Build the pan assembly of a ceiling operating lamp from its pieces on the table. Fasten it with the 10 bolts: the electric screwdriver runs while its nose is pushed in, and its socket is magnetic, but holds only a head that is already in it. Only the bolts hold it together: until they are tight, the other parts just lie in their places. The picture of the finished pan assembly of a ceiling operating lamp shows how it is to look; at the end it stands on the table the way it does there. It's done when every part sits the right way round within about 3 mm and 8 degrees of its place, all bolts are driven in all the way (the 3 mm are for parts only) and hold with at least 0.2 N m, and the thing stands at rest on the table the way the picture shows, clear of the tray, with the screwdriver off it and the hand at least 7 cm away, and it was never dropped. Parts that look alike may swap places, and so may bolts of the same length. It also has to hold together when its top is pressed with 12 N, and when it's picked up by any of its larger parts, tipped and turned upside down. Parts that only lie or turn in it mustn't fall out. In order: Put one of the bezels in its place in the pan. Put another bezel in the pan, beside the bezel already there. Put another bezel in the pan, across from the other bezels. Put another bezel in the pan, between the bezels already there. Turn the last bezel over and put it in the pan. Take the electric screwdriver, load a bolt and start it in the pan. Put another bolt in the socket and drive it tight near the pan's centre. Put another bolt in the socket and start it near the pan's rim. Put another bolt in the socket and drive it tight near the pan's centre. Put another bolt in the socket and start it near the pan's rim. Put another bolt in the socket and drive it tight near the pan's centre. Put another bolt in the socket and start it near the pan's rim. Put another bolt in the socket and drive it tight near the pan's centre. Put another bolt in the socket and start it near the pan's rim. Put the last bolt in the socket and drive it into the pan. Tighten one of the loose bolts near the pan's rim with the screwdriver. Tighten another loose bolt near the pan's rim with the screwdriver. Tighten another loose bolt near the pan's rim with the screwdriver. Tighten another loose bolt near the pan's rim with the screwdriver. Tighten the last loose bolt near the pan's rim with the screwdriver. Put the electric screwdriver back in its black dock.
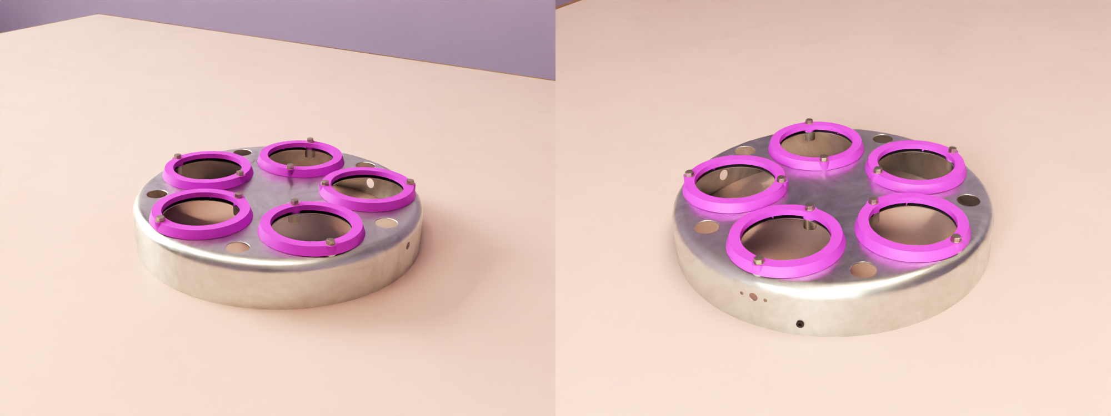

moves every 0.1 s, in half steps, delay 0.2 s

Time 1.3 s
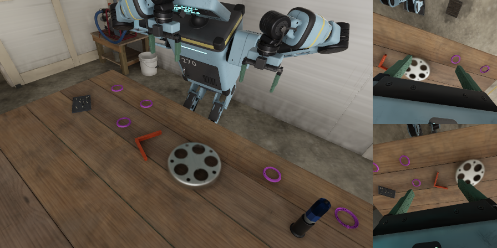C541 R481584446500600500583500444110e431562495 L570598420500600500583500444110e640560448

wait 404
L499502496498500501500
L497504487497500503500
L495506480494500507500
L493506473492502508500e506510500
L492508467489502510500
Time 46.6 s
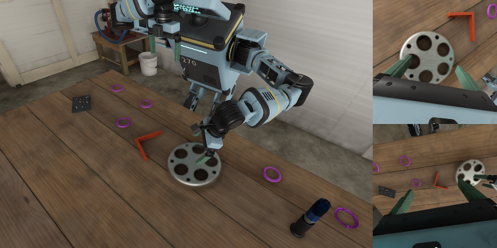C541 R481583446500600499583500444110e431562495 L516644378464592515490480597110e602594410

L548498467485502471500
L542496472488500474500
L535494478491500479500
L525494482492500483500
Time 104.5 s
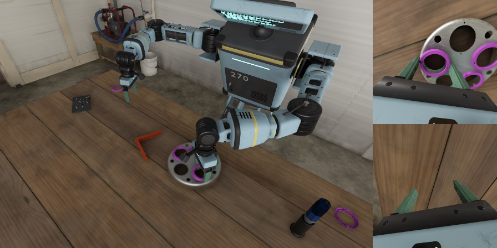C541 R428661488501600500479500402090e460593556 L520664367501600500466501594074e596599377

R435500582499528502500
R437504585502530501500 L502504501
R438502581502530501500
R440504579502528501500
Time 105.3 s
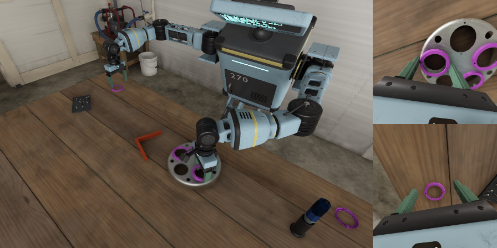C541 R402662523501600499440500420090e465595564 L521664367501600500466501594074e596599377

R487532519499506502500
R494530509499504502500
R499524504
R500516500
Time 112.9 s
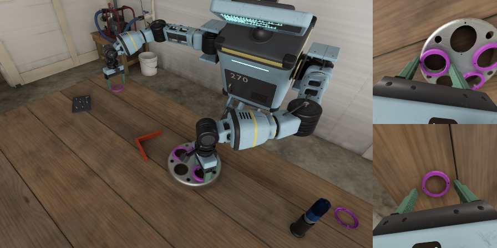C541 R396673531500600500432500426090e463596561 L520665367501600499466501594074e596599377

R500510500 L500508500
R501508498 L500506500
R501506498
hold
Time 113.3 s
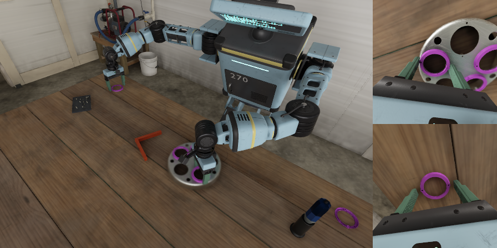C541 R396675531500600500432500426090e462596560 L520667367501600499466501594074e595601377

hold
R499500502500500500475 L500504500500500500514
L500504500500500500508
hold
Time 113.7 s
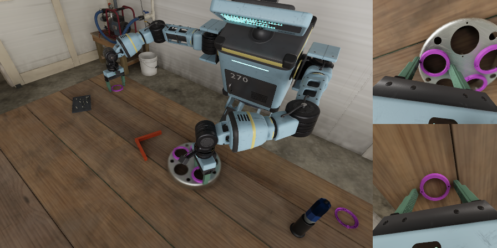C541 R396676530500600500432500426090e462596559 L520668367501600499466501594074e595601377

hold
L500502500
R498494499 L500496500
R498484499 L502488499498500499508
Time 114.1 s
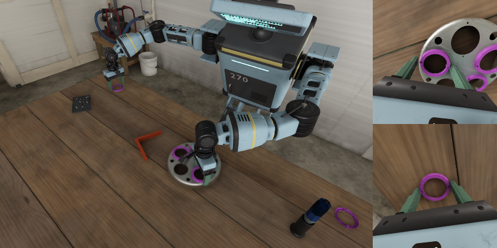C541 R396676531500600500432500426074e462596559 L520668367501600499466501594081e595601377

R500474500 L505474497
R503466497 L511462497500498500500
R509458488 L524454494500496500500
R516456477 L538450487500492500500
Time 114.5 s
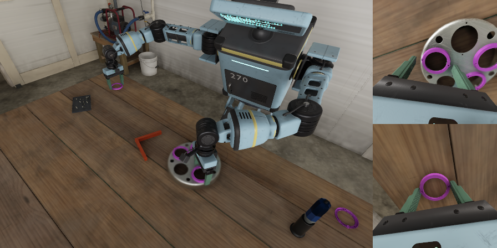C541 R396672531500600500432500426074e463596560 L521664366501600499466502594089e596599376

R524462465 L554448483500490500500
R534472449501502498500 L569446481500488500500
R544482433 L580448479502488501500
R552490420500502500500 L585450477502486501500
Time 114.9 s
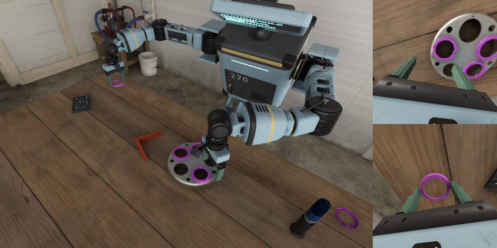C541 R400664524500600500432500427074e464595563 L531653364501600498460502592089e605593372

R557494416500502500500 L587450475501486498500
R558496414500502500500 L588450473501486498500
R558496412500504500500 L587450475502486501500
R559496410 L587450475502484501500
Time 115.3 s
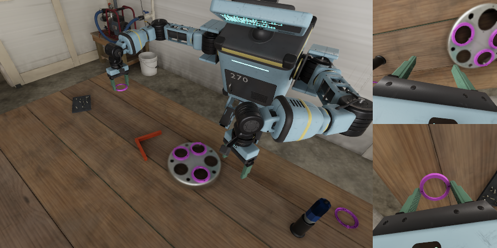C541 R411661507500600500431500428074e464595562 L549642359501600499451502587089e623588366

R558496412501502498500 L587450475501484498500e580474502
R558496414501502498500e480500458 L587450475501486498500
R558498414500502500500 L588450473500486500500e578480510
R560500414500502500500 L590456474501486498500
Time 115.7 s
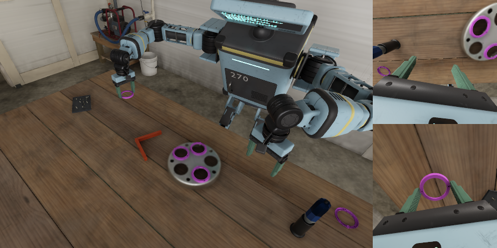C541 R424660488500600500429500429074e460594556 L568630353500600499441501581089e642583365

R556492411498504499500e478498443 L586446473500486500500
R558496412 L587452475501486498500
R559494410500502500500 L587456477501486498500
R560496412500502500500e482498425 L585464477500486500500
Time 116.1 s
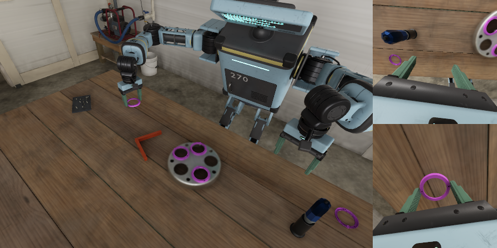C541 R436660469500600500427500431074e455596544 L587620348500600499433501574089e658579368

R558496414500502500500 L582482478500484500500e558504521
R558492414500502500500 L578504479500484500500
R558494414498504499500 L572528479500486500500
R557498416 L569552481502486499500
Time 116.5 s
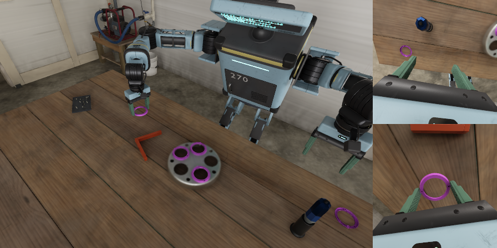C541 R449658450500600500427500432074e452595528 L605613343500600499425501566089e672580372

R558496414500502500500 L567564482501486498500
R560496412500502500500 L565576482500486500500
R560496412499502502500 L565580482500486500500
R558494414499502502500 L564580484500484500500
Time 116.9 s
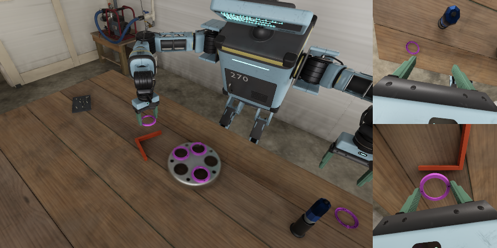C541 R462658431500600501425501434074e451595509 L620625339501600500418501558089e683585377

R558496414500502500500 L562580483500484500500
R558496414498504499500 L563580481500486500500
R558496414e540496411 L563580481500488500500
R556496413500502500500 L558578482500486500500
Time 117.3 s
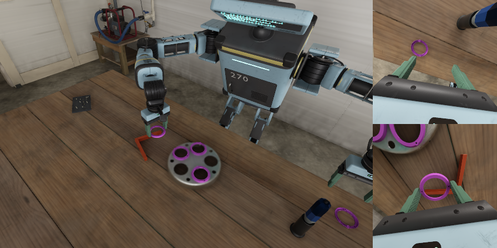C541 R475657412500600501424500435074e456596488 L634643335501600500412500548089e692591383

R556496413500502500500 L549572488498488499500
R558498414 L540568490498492499500
R557500416498502501500 L527560493500494500500
R554500421498504501500 L516552496
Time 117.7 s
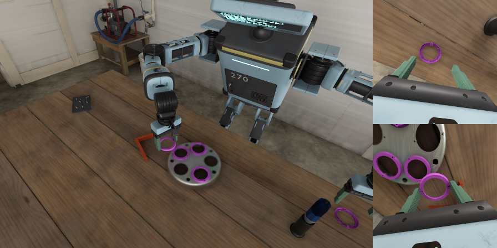C541 R487656393500600501422501437074e467595469 L646660332501600500408501540089e697594387

R545506431 L507540498
R535512445 L502528499
R524522463 L500518500
R514528477500502500500 L498512499
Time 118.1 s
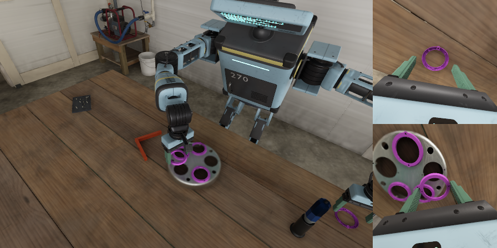C541 R498657377500600500421500438074e482596453 L649670331501600500408501538089e697596387

R505528489
R501524496
R500518500
R500512500
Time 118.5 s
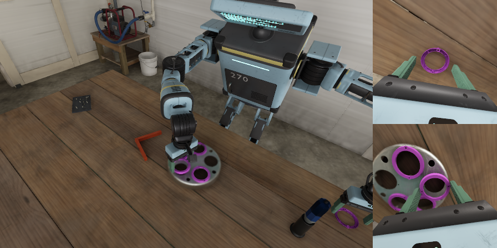C541 R500662372500600501421500439074e489600448 L649672331501600500408501538089e696597387

R500506500
hold
hold
hold
